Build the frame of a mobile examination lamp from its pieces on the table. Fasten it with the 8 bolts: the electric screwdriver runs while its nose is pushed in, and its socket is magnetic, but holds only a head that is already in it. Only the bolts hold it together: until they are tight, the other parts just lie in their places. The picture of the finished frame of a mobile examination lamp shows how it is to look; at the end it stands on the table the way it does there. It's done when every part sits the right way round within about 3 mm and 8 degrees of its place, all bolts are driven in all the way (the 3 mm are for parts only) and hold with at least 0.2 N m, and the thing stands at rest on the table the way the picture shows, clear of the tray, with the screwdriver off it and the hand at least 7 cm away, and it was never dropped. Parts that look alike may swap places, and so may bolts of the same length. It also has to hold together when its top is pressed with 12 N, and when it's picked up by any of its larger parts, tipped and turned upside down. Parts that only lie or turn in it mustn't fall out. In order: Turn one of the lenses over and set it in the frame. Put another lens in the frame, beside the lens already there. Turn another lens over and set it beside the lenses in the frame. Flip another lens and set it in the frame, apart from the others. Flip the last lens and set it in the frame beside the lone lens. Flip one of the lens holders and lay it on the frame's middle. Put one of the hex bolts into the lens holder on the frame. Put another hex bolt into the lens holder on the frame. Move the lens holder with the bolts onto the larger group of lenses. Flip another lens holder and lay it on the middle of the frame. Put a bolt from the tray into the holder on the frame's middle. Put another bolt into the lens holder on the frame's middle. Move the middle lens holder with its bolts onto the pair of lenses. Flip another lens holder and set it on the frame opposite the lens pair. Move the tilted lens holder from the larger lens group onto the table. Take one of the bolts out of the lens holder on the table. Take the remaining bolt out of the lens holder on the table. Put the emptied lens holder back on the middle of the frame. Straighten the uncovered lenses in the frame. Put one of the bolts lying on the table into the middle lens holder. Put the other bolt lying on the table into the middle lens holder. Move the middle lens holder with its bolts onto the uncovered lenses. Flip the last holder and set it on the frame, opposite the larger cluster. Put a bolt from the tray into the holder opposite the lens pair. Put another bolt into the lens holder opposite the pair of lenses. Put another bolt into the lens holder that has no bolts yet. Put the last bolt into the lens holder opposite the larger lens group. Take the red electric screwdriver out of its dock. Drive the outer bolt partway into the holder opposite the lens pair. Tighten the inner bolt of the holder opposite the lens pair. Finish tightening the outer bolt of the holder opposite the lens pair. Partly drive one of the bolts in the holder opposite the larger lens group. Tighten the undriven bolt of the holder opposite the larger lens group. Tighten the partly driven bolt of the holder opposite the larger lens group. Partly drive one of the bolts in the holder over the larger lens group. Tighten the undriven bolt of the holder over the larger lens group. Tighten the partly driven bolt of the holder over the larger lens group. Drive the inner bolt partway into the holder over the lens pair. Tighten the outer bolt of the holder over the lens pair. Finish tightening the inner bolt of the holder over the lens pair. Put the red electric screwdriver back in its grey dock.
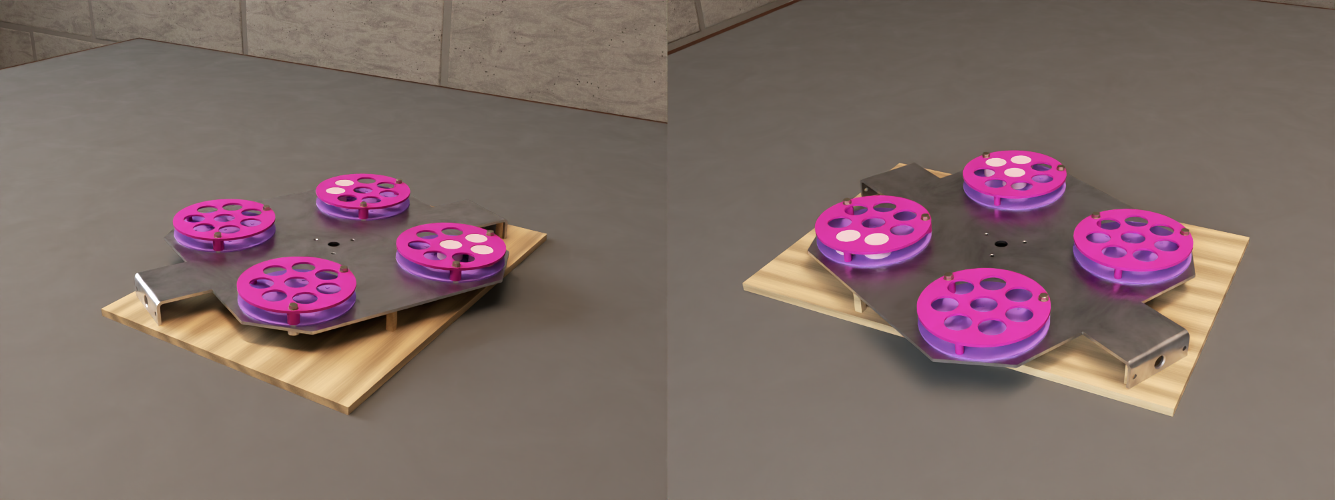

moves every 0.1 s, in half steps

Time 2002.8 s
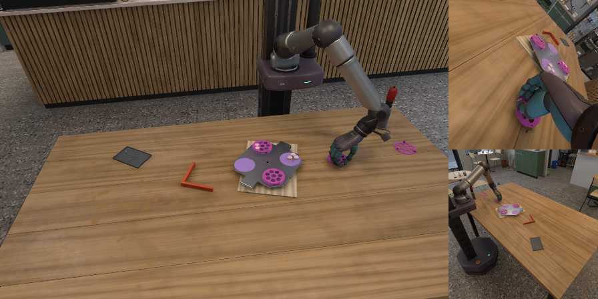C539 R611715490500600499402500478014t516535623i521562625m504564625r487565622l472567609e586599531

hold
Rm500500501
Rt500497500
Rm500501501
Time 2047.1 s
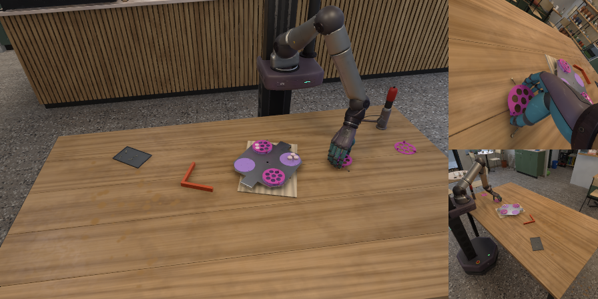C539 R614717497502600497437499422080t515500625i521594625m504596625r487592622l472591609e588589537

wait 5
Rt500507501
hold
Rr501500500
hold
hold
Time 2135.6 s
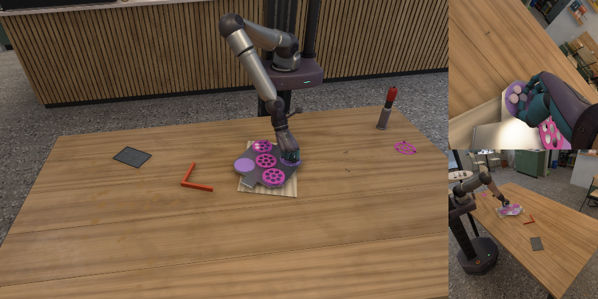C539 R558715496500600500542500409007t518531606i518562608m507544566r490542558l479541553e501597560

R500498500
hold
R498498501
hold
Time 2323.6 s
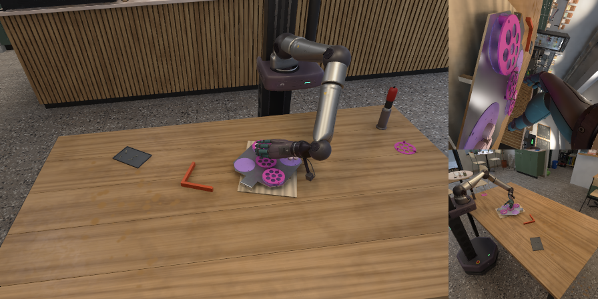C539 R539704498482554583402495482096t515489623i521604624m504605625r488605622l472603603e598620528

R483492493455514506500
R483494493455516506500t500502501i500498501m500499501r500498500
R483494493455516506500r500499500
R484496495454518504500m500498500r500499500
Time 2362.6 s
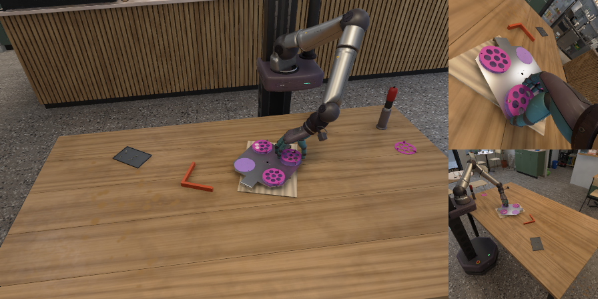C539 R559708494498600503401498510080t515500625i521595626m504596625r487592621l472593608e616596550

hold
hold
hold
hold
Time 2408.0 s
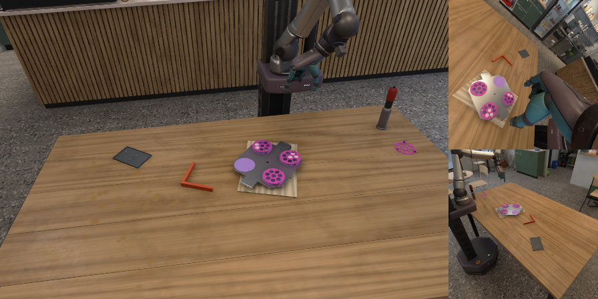C539 R560632494499600505400499506052t515502624i515594626m506544575r490541566l479539560e598564579

R535524487512468496500t500512490i500493498
R541530482515460494500t501511484i500491487
R546534479518456494500t501511487i501488482
R548534478518454494500t501513493i501490486
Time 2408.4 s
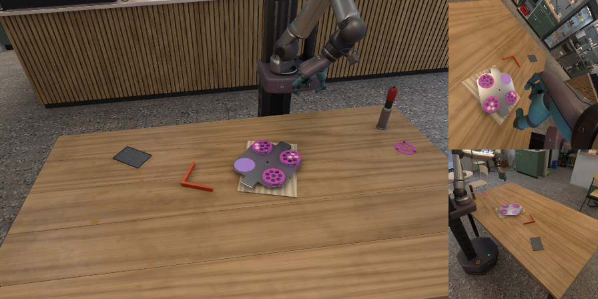C539 R567636491500599513401502485029t516517608i516578610m506544575r490541566l479539560e599565578

R551536478517454493500t501510498i501490494
R552536480519452492500t500504499i501491499
R553538481519452492500i501495500
R554538483517452493500t500499500i500497500
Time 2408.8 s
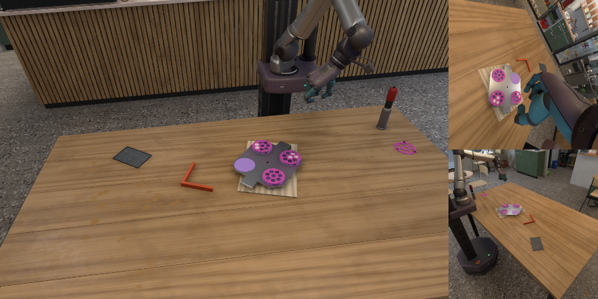C539 R575642488499597523409508460018t516523606i517570608m506544575r490541566l479539560e599566575

R555536485517452493500i500499500
R557536486517452493500t501503500i501495500
R558536485517452493500t501504500
R559538487517454493500t500504500
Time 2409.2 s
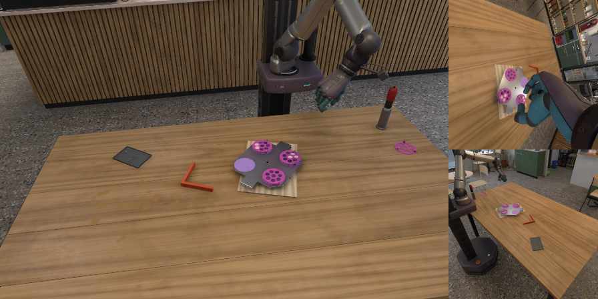C539 R584648485495595532422516439013t517526607i518565608m506544575r490541566l479539560e600568573

R558536488517454493500t501503500i500499500
R559536489516454491500t500499499i500498499
R560536491516452491500t500502498i500496498m500500498r500500499l500500498
R561536493516452491500t500505498i501493497m500500497r500500497l500500497
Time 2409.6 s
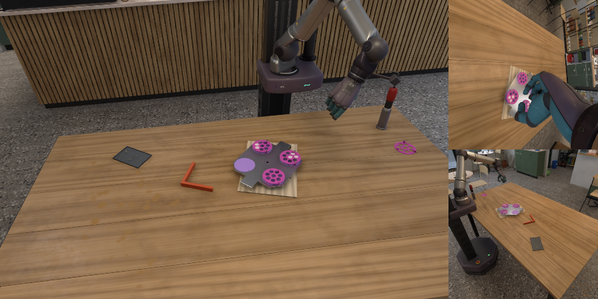C539 R594654483490592539441525424009t517528605i518562607m506544573r490541565l479539559e600569570

R564536493514452492500t500506499m500500497l501500497
R565538495513452491500t500500502i499504502m500500502r500500502l500500502
R565540497513452491500m500500502r500500502l500500502
R565540497512452489500t500497501m500500502r500500502
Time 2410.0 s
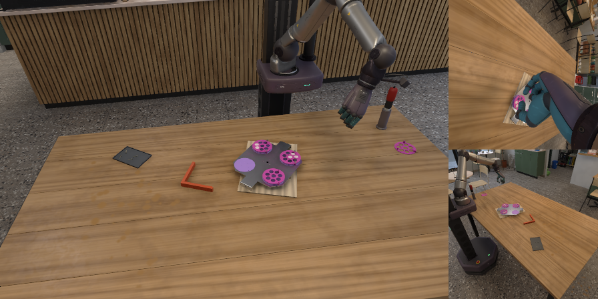C539 R604660482483589542463534413008t517530607i518564608m506543574r490540565l479539559e601571567

R567540501512452489500
R568538502512452489500
R570538504512452489500
R571538506511452487500
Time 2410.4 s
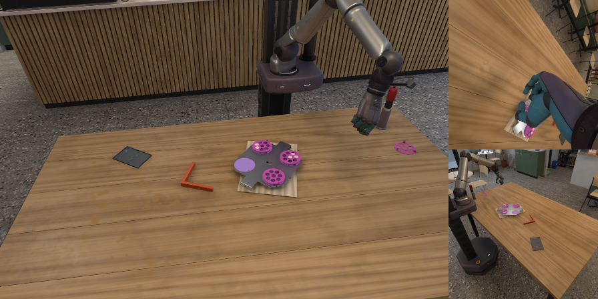C539 R615666482477587543489541410010t517529606i518564608m506543574r490540566l479539559e601574563

R574538506511452487500
R575538508509452486500
R574540510509452486500
R577542514508452484500
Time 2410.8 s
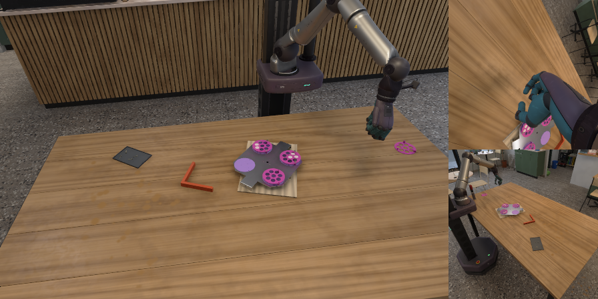C539 R627673483472587541516546413010t517529606i518564608m506543574r490540566l479539559e601577559

R576542516507452485500
R577542518505452484500
R578542520504452482500
R580542521503452480500
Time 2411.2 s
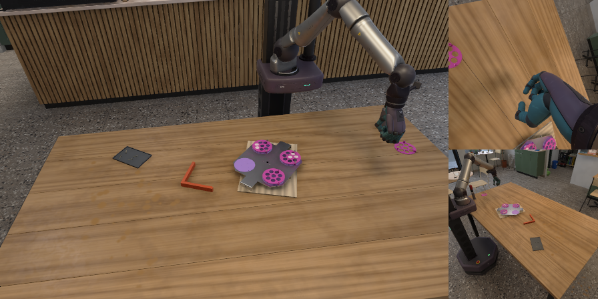C539 R639680485469588536542546422010t517529606i518564608m506543574r490540566l479539559e602580556

R582544525502452482500
R582544527500452480500
R583544529500454480500
R584544531499454478500
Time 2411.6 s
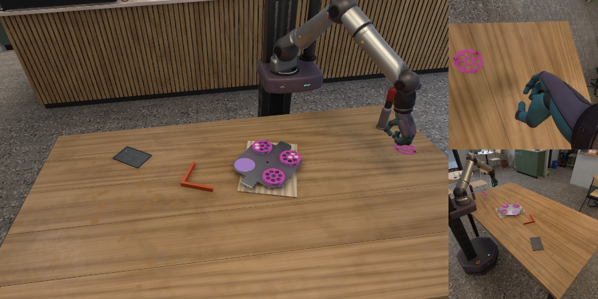C539 R653687488469591528565542436010t517529606i518564608m506543574r490540566l479539559e602584552

R585544535498456477500
R584544538495456476500
R583546543494456475500
R581546547493458473500
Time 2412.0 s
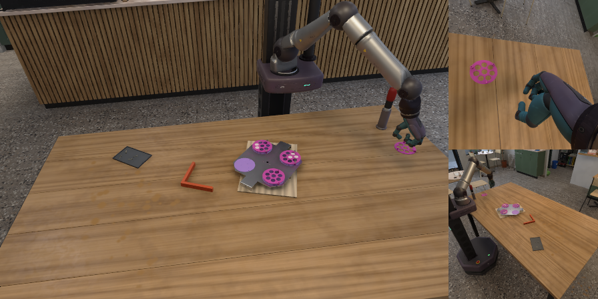C539 R665694493474594520581533451010t517529606i518564608m506543574r490540566l479539559e603588548

R585548552490458473500
R586548554489460471500
R587550558486462471500
R585550559486464471500
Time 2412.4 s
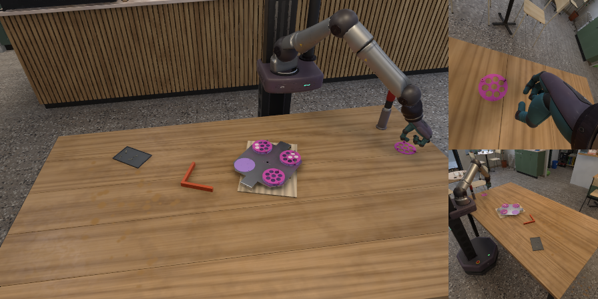C539 R681703501486599509595516472010t517529606i518564608m506543574r490540566l479539559e603594543

R577546555487468472500
R565540549488472477500
R549530536490480480500
R534518527492486486500
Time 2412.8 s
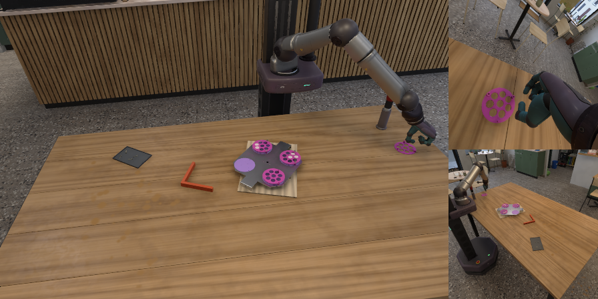C539 R692709508497600501599503485010t517529606i518564608m506543574r490540566l479539559e603601539

R519508516496492491500
hold
hold
hold
hold
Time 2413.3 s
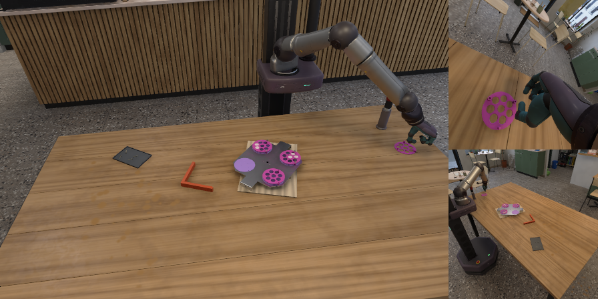C539 R694710509500600500599500488010t517529606i518564608m506543574r490540566l479539559e603603538

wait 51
R498500501
R498508501
R498516501
R498530501
R498540501
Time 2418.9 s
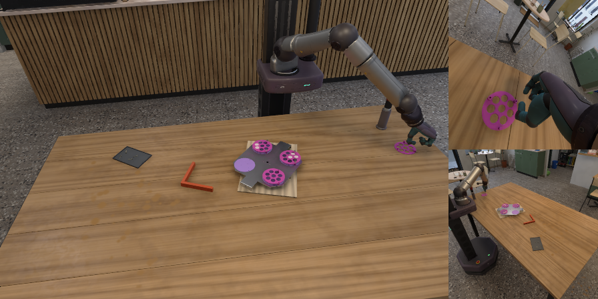C539 R694712509500600500599500488010t517529606i518564608m506543574r490540566l479539559e603604537

R498544501
R498540501
R498532501
R498522501
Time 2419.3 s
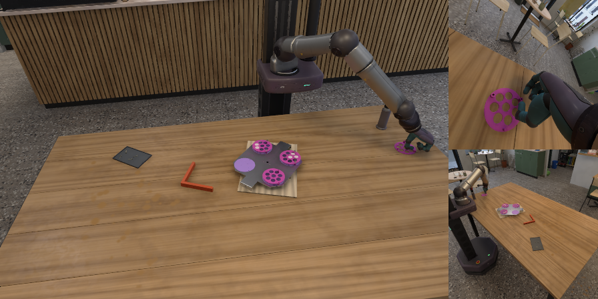C539 R694719509500600500599500488010t517529606i518564608m506543574r490540566l479539559e604609535

R498514501
R498508501
hold
hold
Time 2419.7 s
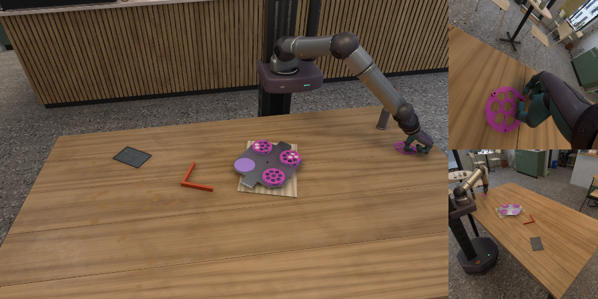C539 R694721509500600500599500488010t517529606i518564608m506543574r490540566l479539559e604611535

hold
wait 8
Rt500505500i501495500
hold
Ri501495500
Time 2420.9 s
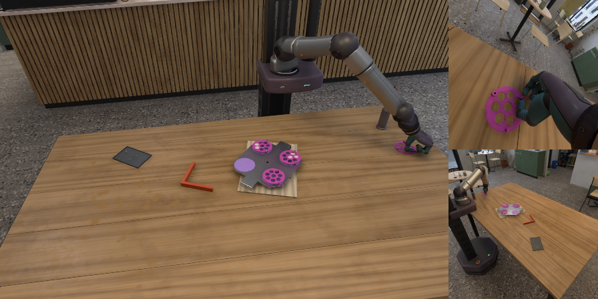C539 R694721509500600500599500488004t517533606i518560608m506543574r490540566l479539559e604611535

Rt500502500i500495500
Ri500495500
Rt500502500i500495500
Rt500499500i500499499
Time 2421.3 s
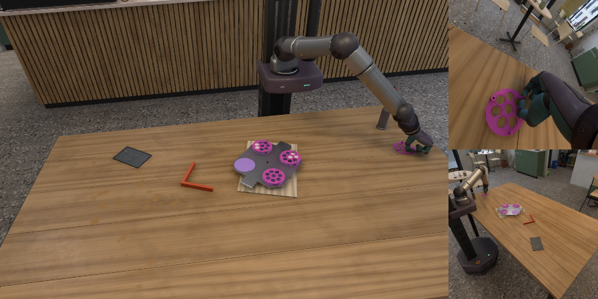C539 R694721509500600500599500488000t517535607i518556609m507543574r490540566l479539559e604611535

Rt501501498i501498497m500500498r500500498l500501499
Rm500500497r500500497l501500497
Rt500503498i500497499m500500497r500500497l501500497
Rt500503499m500500497r500500497l501500498
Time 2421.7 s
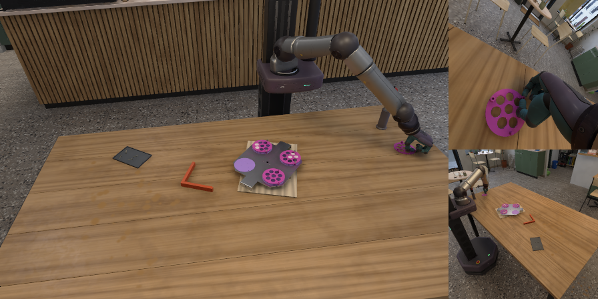C539 R694721509500600500599500488000t518535605i519555607m507543571r490540563l479539557e604611535

Rt500502500m500500497r500500497l500501498
Rm500500497r500501498
Rt500503499i500497499m500500497r500501498l500501498
Rm500501498
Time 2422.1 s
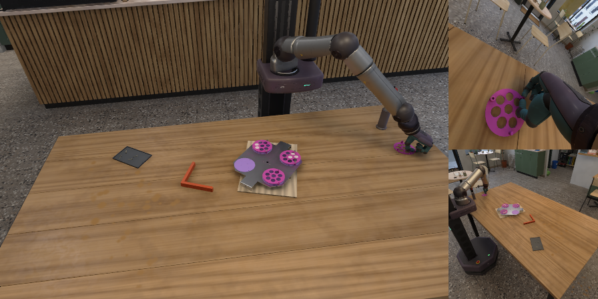C539 R694721509500600500599500488000t518535606i519555608m507544567r490541560l479540554e604611535

Rr500501499
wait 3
R497498502
R493498500
R484498499
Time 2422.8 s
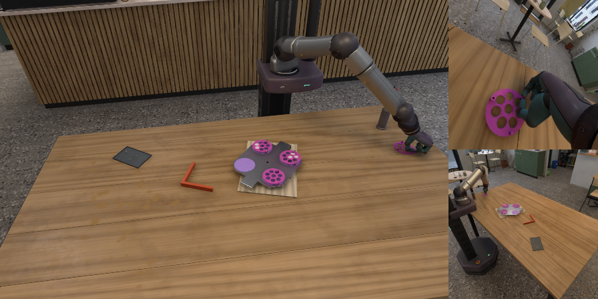C539 R694722509500600500599500488000t517535606i519555608m507544566r490542559l479541554e604611535

R472498496
R459498495
R444498491
R433498489
